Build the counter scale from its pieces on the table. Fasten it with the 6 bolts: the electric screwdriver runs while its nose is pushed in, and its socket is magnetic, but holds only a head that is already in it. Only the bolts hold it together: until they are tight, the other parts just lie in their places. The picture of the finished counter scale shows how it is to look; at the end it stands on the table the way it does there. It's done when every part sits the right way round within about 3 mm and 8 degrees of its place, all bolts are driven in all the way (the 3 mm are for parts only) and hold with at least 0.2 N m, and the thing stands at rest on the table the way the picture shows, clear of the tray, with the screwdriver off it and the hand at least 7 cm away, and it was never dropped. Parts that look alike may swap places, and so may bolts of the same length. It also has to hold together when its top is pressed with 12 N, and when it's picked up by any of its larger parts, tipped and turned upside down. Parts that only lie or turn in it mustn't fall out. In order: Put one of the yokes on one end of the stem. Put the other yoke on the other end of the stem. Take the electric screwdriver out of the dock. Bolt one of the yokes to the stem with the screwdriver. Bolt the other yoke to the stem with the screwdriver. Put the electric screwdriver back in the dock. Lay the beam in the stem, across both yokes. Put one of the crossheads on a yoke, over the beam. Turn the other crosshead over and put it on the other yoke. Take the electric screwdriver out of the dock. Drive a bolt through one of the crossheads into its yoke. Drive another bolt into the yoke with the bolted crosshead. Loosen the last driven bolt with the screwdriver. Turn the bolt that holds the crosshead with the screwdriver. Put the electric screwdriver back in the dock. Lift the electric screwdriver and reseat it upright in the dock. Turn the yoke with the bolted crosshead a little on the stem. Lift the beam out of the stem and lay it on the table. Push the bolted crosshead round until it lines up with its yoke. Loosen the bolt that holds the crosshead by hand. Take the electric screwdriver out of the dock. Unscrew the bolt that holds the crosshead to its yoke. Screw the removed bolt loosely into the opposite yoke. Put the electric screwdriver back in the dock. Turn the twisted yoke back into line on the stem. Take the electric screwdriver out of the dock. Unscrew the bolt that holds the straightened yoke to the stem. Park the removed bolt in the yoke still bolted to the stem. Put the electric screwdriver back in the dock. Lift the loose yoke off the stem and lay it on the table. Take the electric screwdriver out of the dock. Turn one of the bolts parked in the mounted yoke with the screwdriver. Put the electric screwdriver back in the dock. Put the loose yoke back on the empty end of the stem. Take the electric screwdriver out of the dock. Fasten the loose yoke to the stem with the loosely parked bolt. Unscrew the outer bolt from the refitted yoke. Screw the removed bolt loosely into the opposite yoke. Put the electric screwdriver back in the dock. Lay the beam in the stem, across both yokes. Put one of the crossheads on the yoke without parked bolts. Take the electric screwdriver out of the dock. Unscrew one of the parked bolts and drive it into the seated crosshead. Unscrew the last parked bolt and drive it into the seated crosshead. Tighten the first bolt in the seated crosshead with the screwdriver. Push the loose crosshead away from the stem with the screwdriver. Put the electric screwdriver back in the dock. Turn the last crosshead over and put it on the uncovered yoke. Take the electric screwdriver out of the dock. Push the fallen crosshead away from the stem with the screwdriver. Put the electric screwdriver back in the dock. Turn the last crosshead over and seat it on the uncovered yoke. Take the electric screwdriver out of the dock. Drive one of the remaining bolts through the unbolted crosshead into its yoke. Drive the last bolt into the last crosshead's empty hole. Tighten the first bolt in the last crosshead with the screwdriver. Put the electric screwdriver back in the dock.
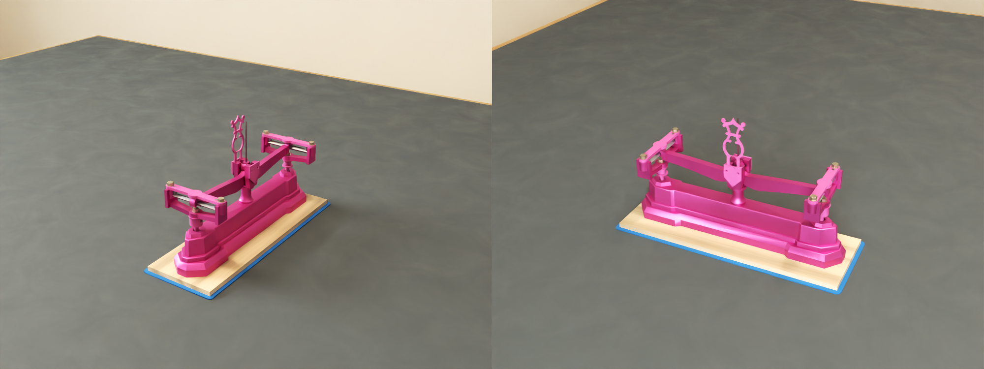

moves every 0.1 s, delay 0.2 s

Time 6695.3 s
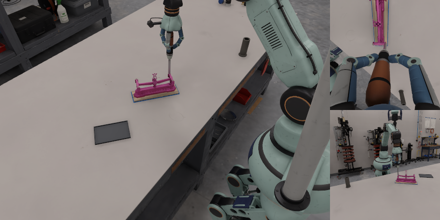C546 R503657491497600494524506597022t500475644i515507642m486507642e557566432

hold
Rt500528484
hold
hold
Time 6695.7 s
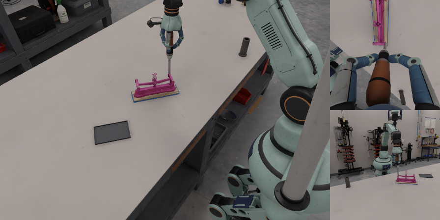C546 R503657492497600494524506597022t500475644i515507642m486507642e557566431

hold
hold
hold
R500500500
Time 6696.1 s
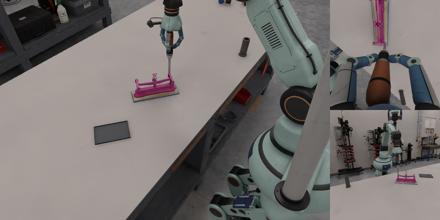C546 R502657492497600494524506597022t500475644i515508642m486507642e557565431

R500501500
R500504500
R500508500t500528485i480484485m519482485
R500505500t500527485
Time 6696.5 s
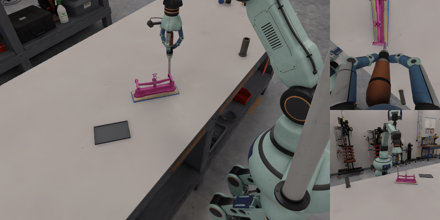C546 R502657492497600495524506597022t500475644i515508642m486507642e557566432

R500498500t500527486
R500501500t500526486i477486484m515481485
R501509500500501500500t500528484i471489482m512480487
R501506500m515481486
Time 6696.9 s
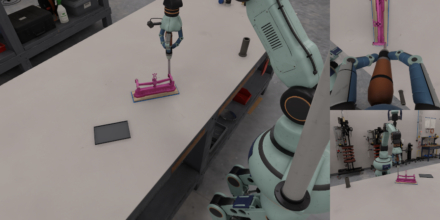C546 R502657492497600495523506597023t500475644i520505643m489507641e557566432

R500497500t500526486
R499496500i469492482m511477487
Rt501527485i469492482
R500499500i474488483m517481485
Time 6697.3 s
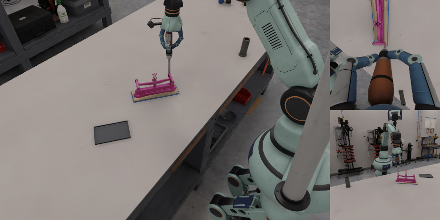C546 R503657492497600495523506597023t500476644i522503643m491509641e557565431

Ri478485484m521483484
Ri481484484m524485483
hold
Ri481483484m525486483
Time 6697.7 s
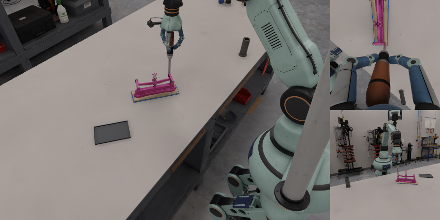C546 R503657492497600495524506597023t500476644i513509642m481504642e557565431

hold
R500500500
R500501500
R500504500t500527486m525486483
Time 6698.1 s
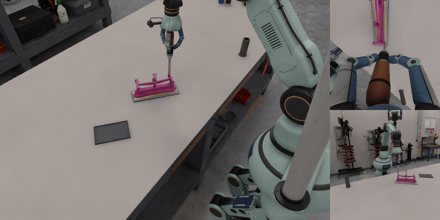C546 R503657492497600495524506597023t500476644i514508642m482505642e557565431

R499508500i480483484
R499504499
R500497499
R500496500t500526486i471489482m516481486
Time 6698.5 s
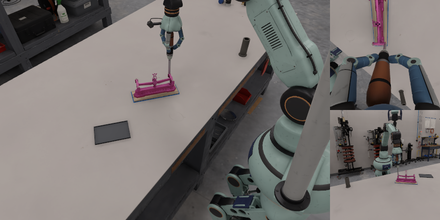C546 R502658492497600495524506597023t500476644i514508642m483505642e556566432

R500498500i469490481
Rm515480485
Ri472488481m518480484
hold
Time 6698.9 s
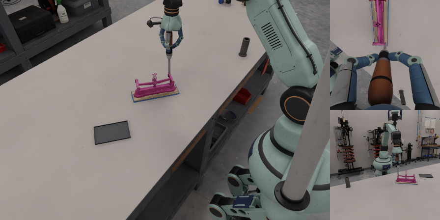C546 R502657491497600495524506597023t500476644i518506643m487508642e557565431

Ri477485482m523484483
hold
Rm524485482
hold
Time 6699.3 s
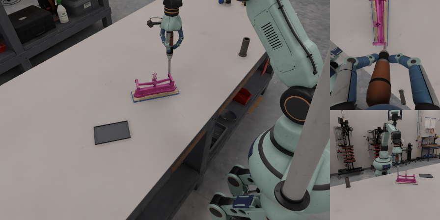C546 R502657491497600495524506597023t500476644i515508642m483505642e557565431

hold
Rt500525486
Rm525485482
Ri477484482
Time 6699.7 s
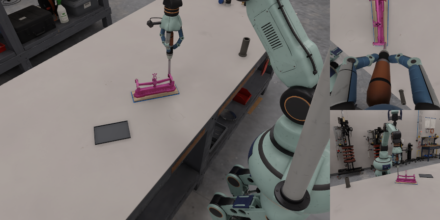C546 R502657491497600495524506597023t500476644i515508642m483506642e557565431

hold
Ri477484482m525485482
hold
hold
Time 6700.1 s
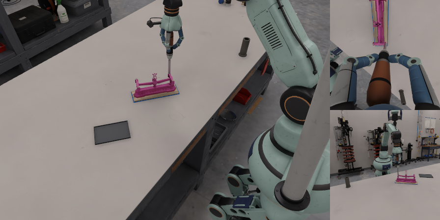C546 R502657491497600495524506597023t500476644i515508642m484506642e557565431

Rt500525487m525486482
hold
hold
hold
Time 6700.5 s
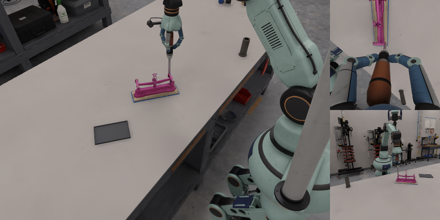C546 R502657491497600495524506597023t500476644i515508642m484506642e557565431

hold
Rm525486482
Ri476485482
hold
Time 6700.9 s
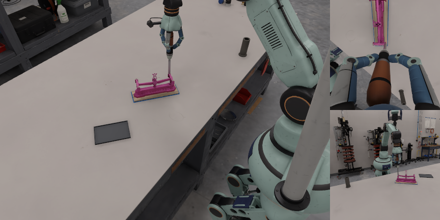C546 R502657491497600495524506597023t500476644i515507642m484506642e557565431

hold
hold
Rm525487482
hold
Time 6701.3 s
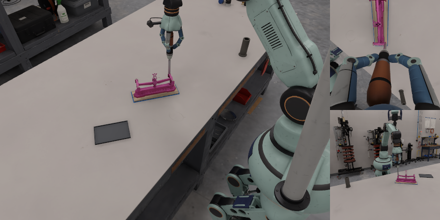C546 R502657491497600495524506597023t500476644i515507643m484507642e557565431

hold
hold
hold
Rm525487482
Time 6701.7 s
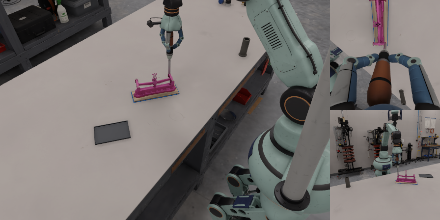C546 R502657491497600495524506597023t500476644i516508643m484507642e557565431

hold
hold
Ri475486481
hold
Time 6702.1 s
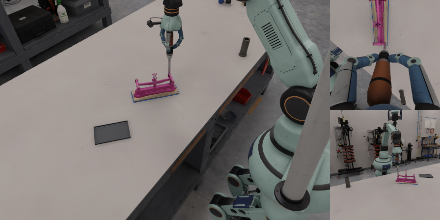C546 R502657491497600495524506597023t500476644i516508643m485507642e557565431

Rm525487482
hold
hold
hold
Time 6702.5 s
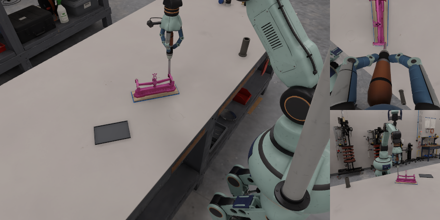C546 R502657491497600495524506597023t500476644i516508643m485507642e557565431

hold
hold
hold
Rm526487482
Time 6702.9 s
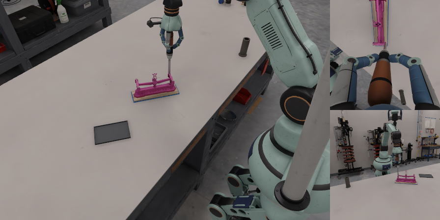C546 R502657491497600495524506597023t500476644i516508643m485508642e557565431

Ri474486481
Rt500524487
hold
hold
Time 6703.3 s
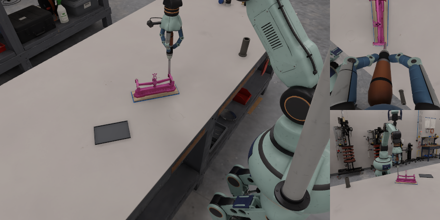C546 R502657491497600495524506597023t500476644i516508643m485508642e557565431

hold
hold
Ri474486480
hold
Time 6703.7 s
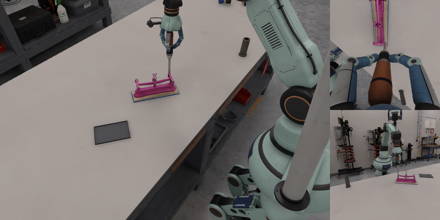C546 R502657491497600495524506597023t500476644i516508643m485508642e557565431

hold
hold
Ri473486480
hold
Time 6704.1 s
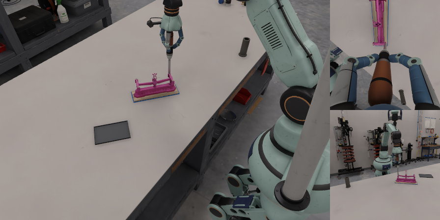C546 R502657491497600495524506597023t500476644i516508643m485508642e557565431

hold
hold
hold
Ri473487480
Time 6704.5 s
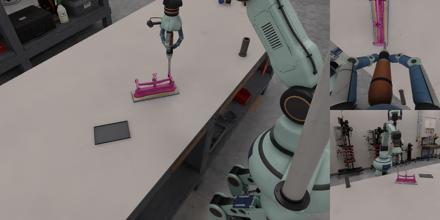C546 R502657491497600495524506597023t500477644i516508643m485508642e557565431

hold
Rt500523488m526487481
hold
hold
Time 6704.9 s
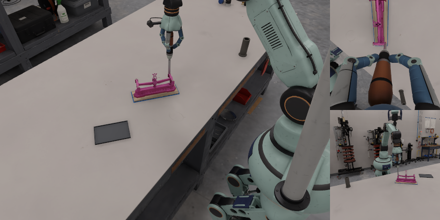C546 R502657491497600495524506597023t500477644i516509643m485508642e557565431

hold
hold
hold
hold
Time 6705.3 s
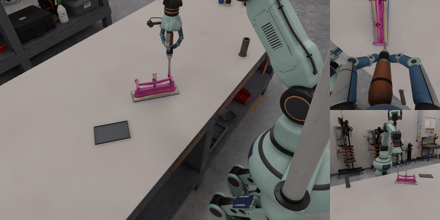C546 R502657491497600495524506597023t500477644i516509643m485508642e557565431

Rm527488481
hold
hold
hold
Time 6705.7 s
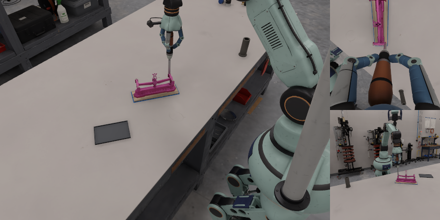C546 R502657491497600495524506597023t500477644i516509643m485508642e557565431

Ri472487479
hold
hold
hold
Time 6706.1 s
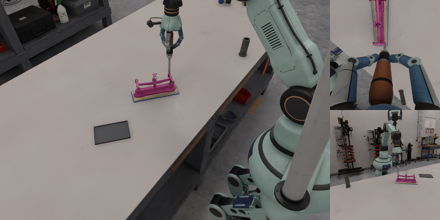C546 R502657491497600495524506597023t500477644i516509643m485509642e557565431

hold
hold
hold
hold
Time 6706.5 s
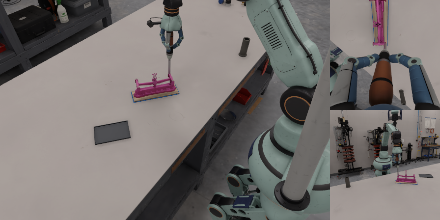C546 R502657491497600495524506597023t500477644i516509643m485509642e557565431

hold
hold
hold
hold
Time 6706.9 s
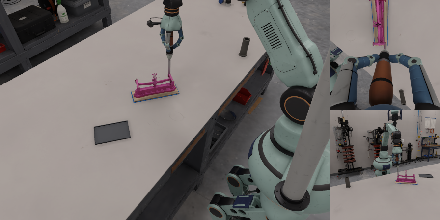C546 R502657491497600495524506597023t500477644i516509643m485509642e557565431

hold
hold
hold
hold
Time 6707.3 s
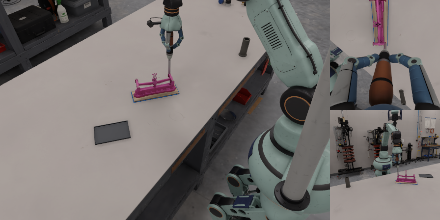C546 R502657491497600495524506597023t500477644i516509643m485509642e557565431

Ri471488479
hold
Rt500522489
Ri472487479
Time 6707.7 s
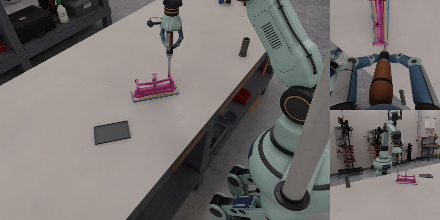C546 R502657491497600495524506597023t500477644i516509643m485509642e557565431

hold
hold
hold
hold
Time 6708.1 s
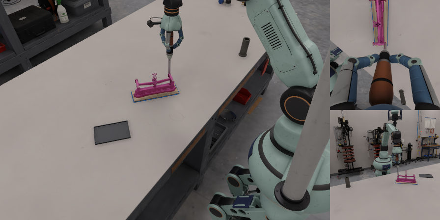C546 R502657491497600495524506597023t500477644i515510643m485509642e557565431

hold
hold
hold
hold
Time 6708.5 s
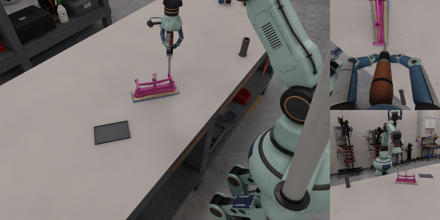C546 R502657491497600495524506597023t500477644i515510643m485509642e557565431

hold
Rm528488481
Rm528488480
hold
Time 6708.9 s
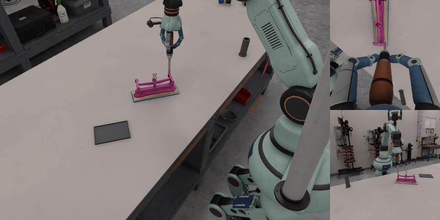C546 R502657491497600495524506597023t500477644i515510643m485509642e557565431

Ri471487478
Rt500521489
hold
hold
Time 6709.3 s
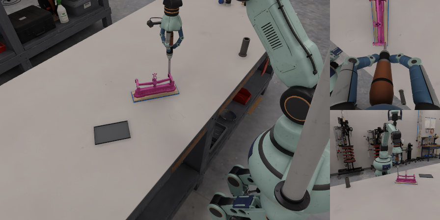C546 R502657491497600495524506597023t500478644i515510643m485509642e557565431

hold
hold
hold
hold
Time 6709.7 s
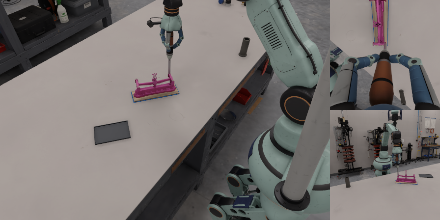C546 R502657491497600495524506597023t500478644i515510643m485509642e557565431

hold
hold
hold
hold
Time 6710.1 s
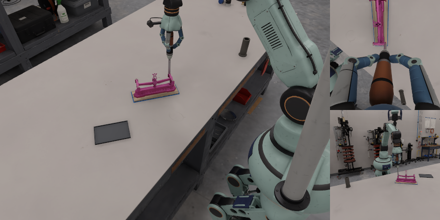C546 R502657491497600495524506597023t500478644i515510643m485509642e557565431

hold
hold
Rt500520490m529488480
hold
